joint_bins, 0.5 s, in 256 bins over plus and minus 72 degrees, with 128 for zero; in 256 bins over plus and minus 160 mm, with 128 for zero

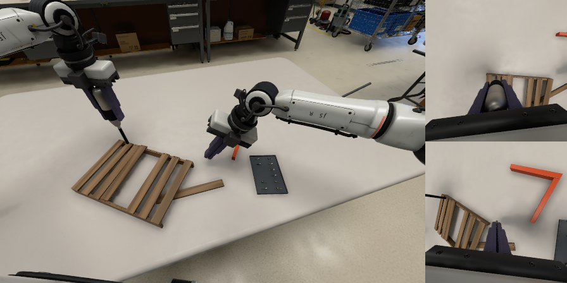R joints 83 20 -93 88 -88 57 63, 489 58 64, 5 46 -88, 4 -89 -46, 2. L joints 100 53 -96 78 -85 92 24, 535 367 160, 3 -1 -100, -1 -100 1, 36. Torso joints 301. Base. Head 6 48. Camera 149 9 508, 66 7 -74, 11 -99 0

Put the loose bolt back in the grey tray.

135 136 122 134 128 143 188 0 128 128 128 128 128 128 128 1 128 128 128 128 128 128
